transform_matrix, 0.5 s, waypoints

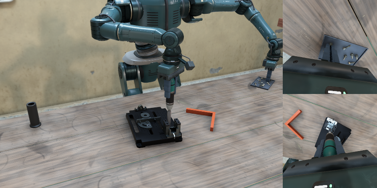R 565 -187 197, 1 0 -100, 50 -87 0, 30. L 311 596 15, 0 0 -100, 58 -82 0, 4. Base. Camera 1364 -634 655, -82 34 -45, 38 92 0
right matrix: 0.867 0.499 0.006 0.565 0.499 -0.867 0.000 -0.187 0.005 0.002 -1.000 0.197; gripper: 0.030
left matrix: 0.818 0.575 0.002 0.311 0.575 -0.818 0.000 0.596 0.001 0.001 -1.000 0.015; gripper: 0.004
base: 0.000 0.000 0.000

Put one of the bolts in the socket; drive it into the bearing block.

right matrix: 0.867 0.499 0.002 0.565 0.499 -0.867 0.003 -0.187 0.004 -0.002 -1.000 0.191; gripper: 0.000
left matrix: 0.819 0.573 0.000 0.311 0.573 -0.819 0.000 0.596 0.000 0.000 -1.000 0.013; gripper: 0.000
